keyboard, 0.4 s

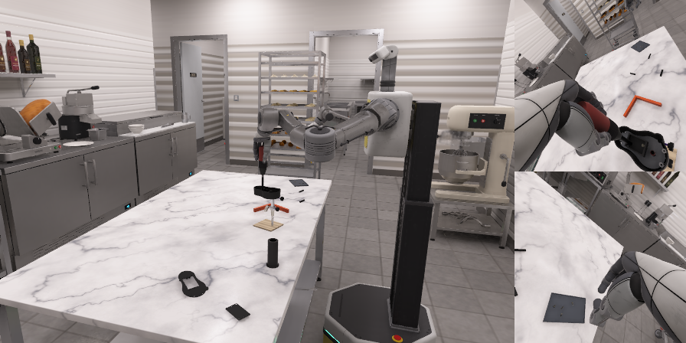R 329 395 2295, 0 100 0, -98 0 22, 3, tips 17 36 122, 18 65 124, 7 47 80, -11 43 71. L 29 345 1590, -3 100 3, 23 3 -97, 28, tips 16 -32 133, 26 -76 135, 7 -77 135, -11 -72 131. Base. Camera 1424, 0 24 97, 100 0 0

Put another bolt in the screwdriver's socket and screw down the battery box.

L> x15
